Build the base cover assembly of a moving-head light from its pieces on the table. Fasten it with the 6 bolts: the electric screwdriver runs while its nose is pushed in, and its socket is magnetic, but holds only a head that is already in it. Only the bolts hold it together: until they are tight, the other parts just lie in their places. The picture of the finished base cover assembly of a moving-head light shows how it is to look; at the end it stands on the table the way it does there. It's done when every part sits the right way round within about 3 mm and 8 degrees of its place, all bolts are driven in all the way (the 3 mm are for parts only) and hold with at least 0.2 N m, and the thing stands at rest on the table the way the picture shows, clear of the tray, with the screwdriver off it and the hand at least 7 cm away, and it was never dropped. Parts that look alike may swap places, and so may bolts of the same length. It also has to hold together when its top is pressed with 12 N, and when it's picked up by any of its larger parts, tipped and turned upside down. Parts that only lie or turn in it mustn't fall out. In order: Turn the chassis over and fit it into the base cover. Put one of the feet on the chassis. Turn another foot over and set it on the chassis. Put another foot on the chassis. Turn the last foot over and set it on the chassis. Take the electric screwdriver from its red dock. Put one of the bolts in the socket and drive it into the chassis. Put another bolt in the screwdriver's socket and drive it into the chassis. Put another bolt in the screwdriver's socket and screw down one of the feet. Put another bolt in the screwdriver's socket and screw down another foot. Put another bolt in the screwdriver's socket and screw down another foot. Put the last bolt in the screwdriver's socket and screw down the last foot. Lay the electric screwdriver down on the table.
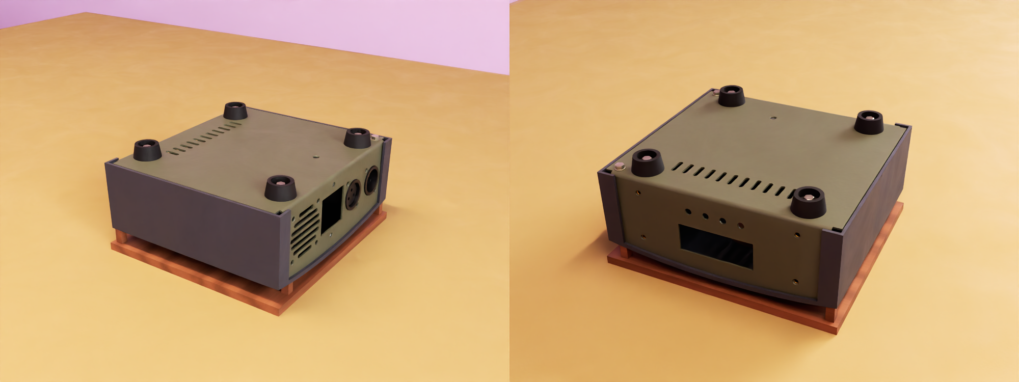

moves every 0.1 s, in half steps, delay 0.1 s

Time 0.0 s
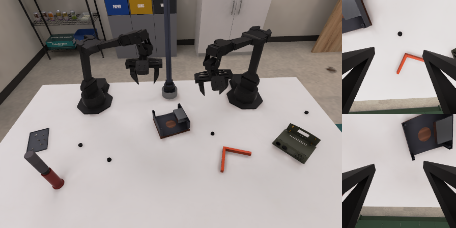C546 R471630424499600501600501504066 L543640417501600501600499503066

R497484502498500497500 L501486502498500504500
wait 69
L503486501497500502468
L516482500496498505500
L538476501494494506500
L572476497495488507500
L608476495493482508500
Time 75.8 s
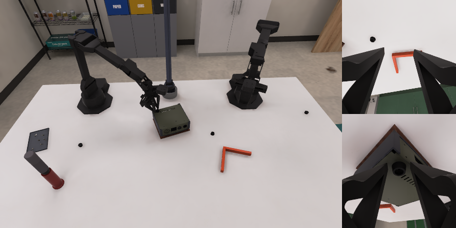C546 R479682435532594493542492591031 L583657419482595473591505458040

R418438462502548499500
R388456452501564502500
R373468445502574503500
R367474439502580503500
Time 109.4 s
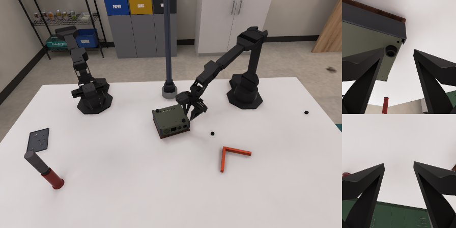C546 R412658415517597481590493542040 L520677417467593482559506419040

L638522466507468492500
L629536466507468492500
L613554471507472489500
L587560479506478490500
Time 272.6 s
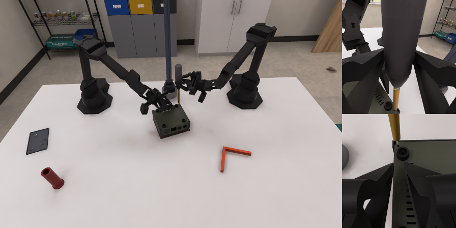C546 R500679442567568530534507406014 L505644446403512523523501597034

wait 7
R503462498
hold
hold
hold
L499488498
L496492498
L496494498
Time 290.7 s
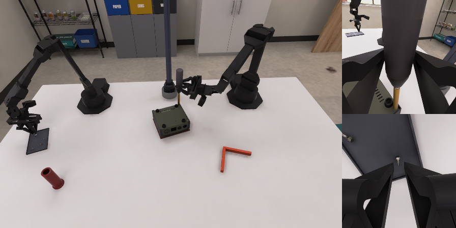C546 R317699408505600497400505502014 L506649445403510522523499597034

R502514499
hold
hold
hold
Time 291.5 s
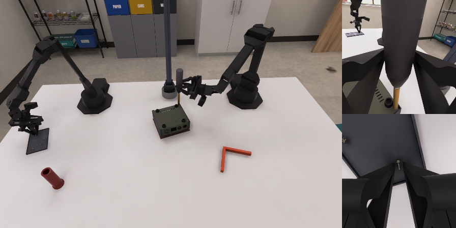C546 R317702408505600497400505503011 L506649445403510522523499597034

R500500500500500500497
hold
hold
hold
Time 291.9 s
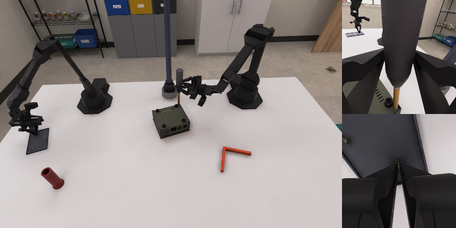C546 R317702408505600497400505503002 L506649445403510522523499597034

hold
hold
hold
hold
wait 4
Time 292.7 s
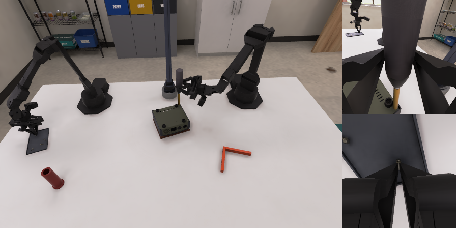C546 R317702408505600497400505503002 L506649445403510522523499597034

hold
hold
hold
hold
R496492498498500501500 L501504497
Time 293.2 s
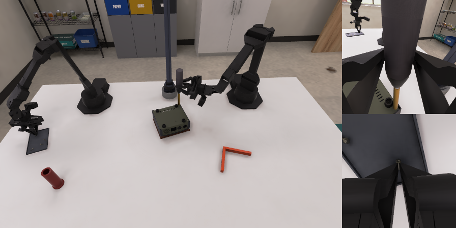C546 R317702408505600497400505503002 L506649445403510522522499597034

R492470493496500505500 L499492498497498502500
R489448490494500506500 L499476498497498506500
R489434490 L499458498494498510500
R487428489 L499442498492498514500
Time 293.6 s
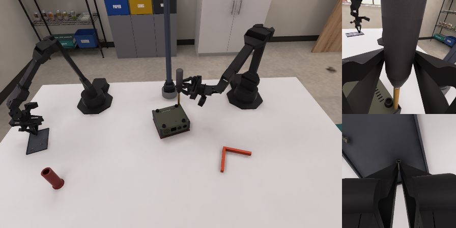C546 R317702408505600497400505502002 L506649445403510522522499597034

R489436490 L500434500
R489450490 L498426501
L501414502
R489466490492500507500 L502404503
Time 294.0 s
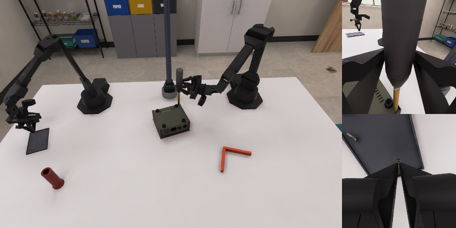C546 R317696408505600497400505502002 L506648445403509522522499598034

L505412504
L504424502
L504434502
R490470492
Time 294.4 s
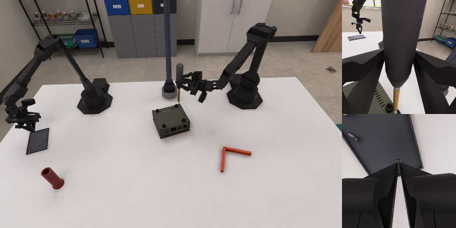C546 R317695408505600497400505502002 L506641445403508522522500598034

hold
hold
hold
hold
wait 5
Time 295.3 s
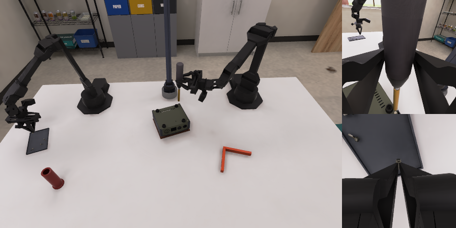C546 R317695408505600497400505502002 L506640445403508522522500598034

R507470492491496505500
R530470492491490501500
R566466489487482494500
R599460486481474488500
R623452484478466483500
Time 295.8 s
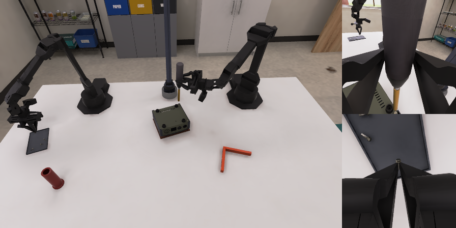C546 R322694407508599494400508497002 L506640445403508522522500598034

R638446482476462482500
R648444480475460480500
R654444482473460478500
R655446484472460477500
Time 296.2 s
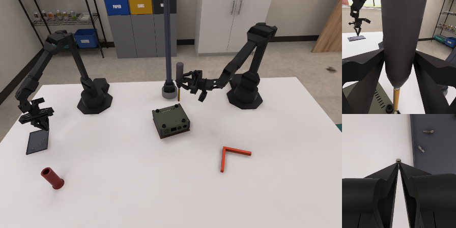C546 R343689405522597487405518476002 L506640445403508522522500598034

R654448486474460476500
R655448488474460476500
R658448489473460474500
R658450489473460474500
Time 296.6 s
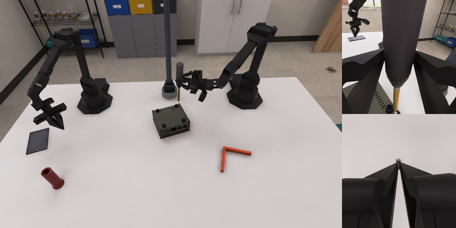C546 R366683403538591483415527454002 L506640445403508522522500598034

R655454488473460474500
R652456487473462474500 L503454501
R650458487473464474500
R650462484474464471500
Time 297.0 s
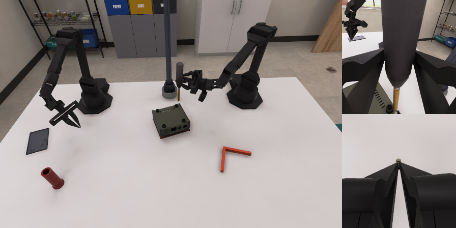C546 R389678401554582482431531435002 L506640445403508522522501598034

R650468484476466470500
R654472486477466469500
R652480487480466470500
R653478485480466470500
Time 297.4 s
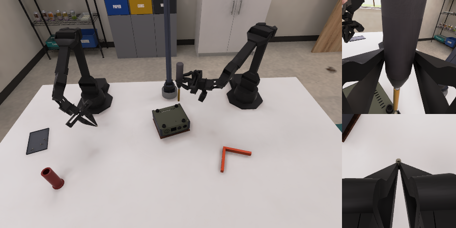C546 R412674399569571484450532420002 L506640445403508522522501598034

R653474480479468468500
R653472480479470468500 L503452498
R653470480481472467500 L504448491494498510500
R654470482481472467500 L505432474494492510500
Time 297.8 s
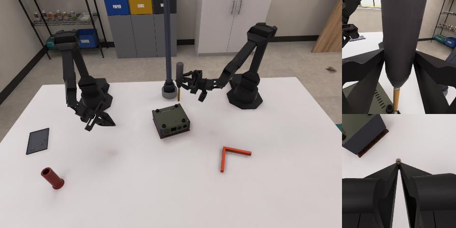C546 R435671398582557492470529409002 L506640445403508522522500598034

R655470484482472464500 L508414447493486511500
R655470484482472464500 L512402417494480510500
R653470485483472463500 L511400387495474507500
R654470486483474463500 L511398373495470507500
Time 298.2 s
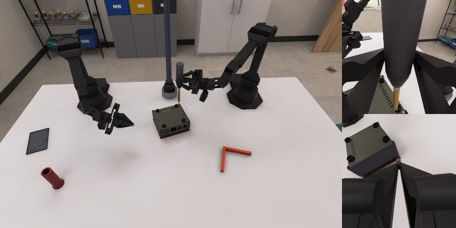C546 R457668396591542500489524403002 L507635437402508516516500599034

R655472488482474462500 L512396366495468507500
R655474488484476461500 L513402363495468507500
R654476491485476462500 L512410358496468505500
R652476490487478461500 L514420365496470505500
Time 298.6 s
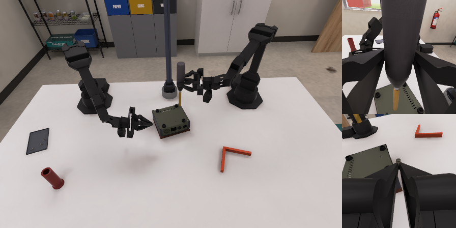C546 R480665394596525510506516401002 L509623418400508500500500600034

R649476489487478461500 L513430376496470505500
R635474493490482464500 L511448401496478505500
R616470497492484470500 L511468428
R586466501494488478500 L509480456496492505500
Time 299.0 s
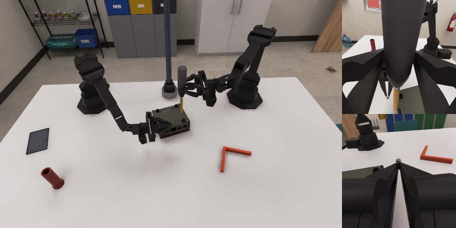C546 R502664392598509519518508402002 L510617400401508487487500599034

R558462501495492484500 L508486474
R535462500 L507484489
R522462499499500494500 L506482494
R513456499497500495500 L506482499
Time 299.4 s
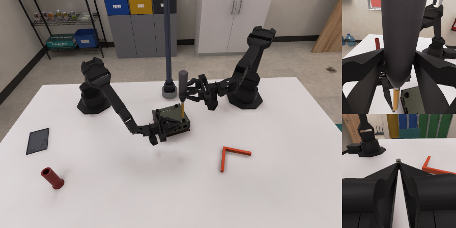C546 R510661392597503523523505403002 L511619395402508484484501599034

R509448499494502494500
R505444501
hold
R504444502493500492500
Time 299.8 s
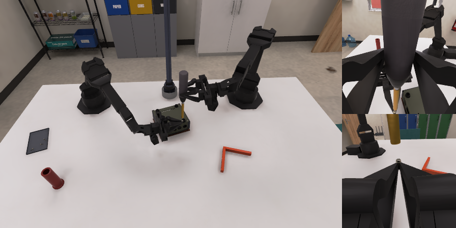C546 R512661392597503523522506403002 L511619395402508484484502599034

hold
hold
hold
R501446502
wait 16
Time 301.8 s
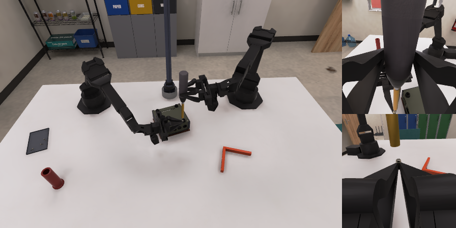C546 R512660392597503523522506403002 L511619395402508484484501599034

hold
hold
hold
hold
hold
L504480502499500505500
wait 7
L503486501
L504492500
L506496499
L507500500
L507500500
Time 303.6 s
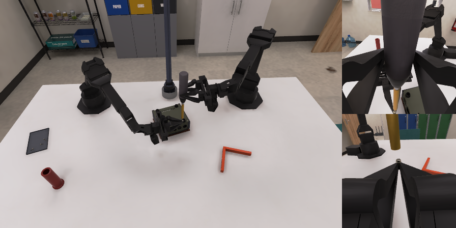C546 R512660392597503523522506403002 L512620395402508484484502599034

L508500502
hold
hold
hold
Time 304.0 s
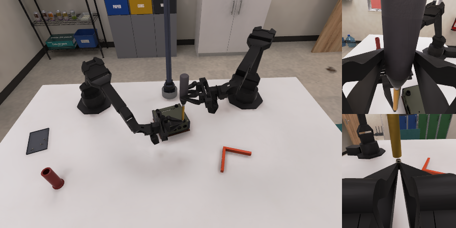C546 R512660392597503523522506403002 L512623395402508484484502599034

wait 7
L501484502
L497488502
L497490502
hold
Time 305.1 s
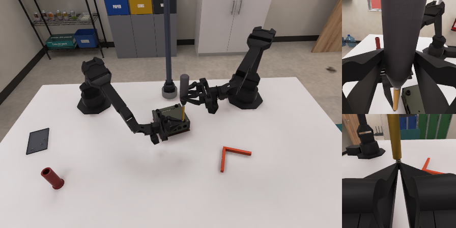C546 R512660392597503523522506403002 L512623395402508484484502599034

hold
L498486504
hold
hold
hold
hold
hold
hold
hold
R501450502493500492500
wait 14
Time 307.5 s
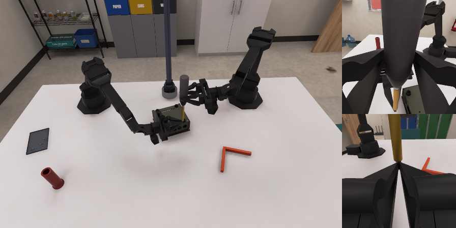C546 R512660392597503523523505403002 L512624395402507484484502599034

hold
L498486504
L498488504
L498488501
L498488497
L505506497
L512528500
L511536503
L506536503
L502528499
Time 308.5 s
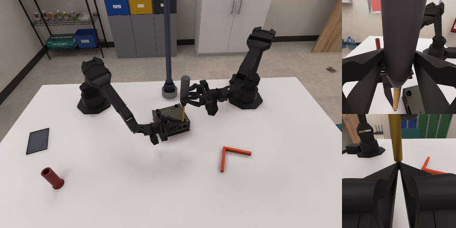C546 R512660392597504523523505403002 L513625395401505484484502599034

L501518497
L501512495
L501508495
R504442502496500489507
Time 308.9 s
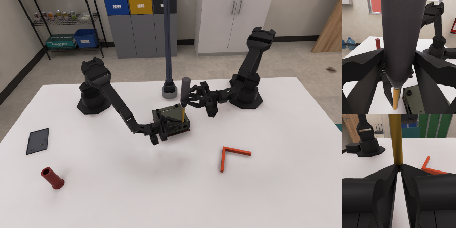C546 R512661392597505523523505403003 L513627395401504484484502599034

L498508497
L494492497
L488468495
L485460495
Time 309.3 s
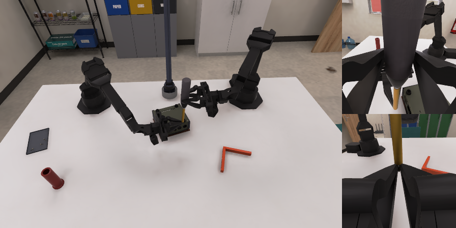C546 R512661392597505523523505403003 L513627394401505484484501599034

L488464495
hold
R502446503495500491507
hold
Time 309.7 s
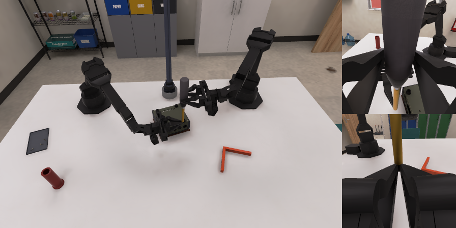C546 R512660392597504522522505403002 L512626394402508484484500599034

hold
hold
hold
hold
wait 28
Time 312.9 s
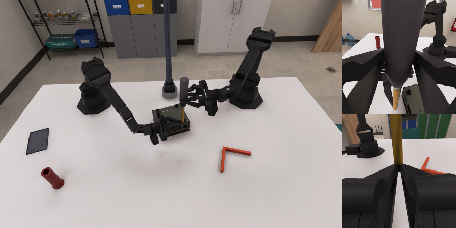C546 R512660392597504522522505403002 L512625393402508484484500599034

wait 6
R503448505495498491514
R503450505493498492512 L498470501
R503452505 L500468500
R500460504494500494500 L501464502
R497468502 L501460502495500507500
